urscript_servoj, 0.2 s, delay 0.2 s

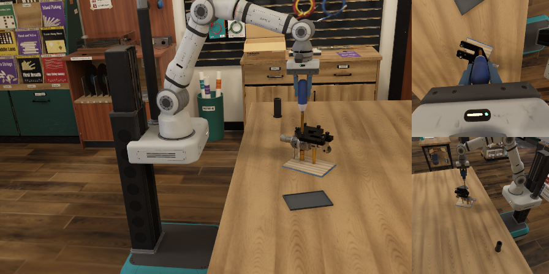R joints 14 22 86 -1 72 -97, 591 -135 320, 1 -1 -100, -99 11 -1, 34. Torso joints 455. Base. Camera 529 -1617 758, -19 91 -38, 98 18 -7
servoj([0.2437, 0.3801, 1.5072, -0.0151, 1.2486, -1.7012])
rq_move(177)
set_torso([0.455])
set_base([0.000, 0.000, 0.0000])

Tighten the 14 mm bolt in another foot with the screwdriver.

servoj([0.2434, 0.3790, 1.5135, -0.0151, 1.2432, -1.7010])
rq_move(254)
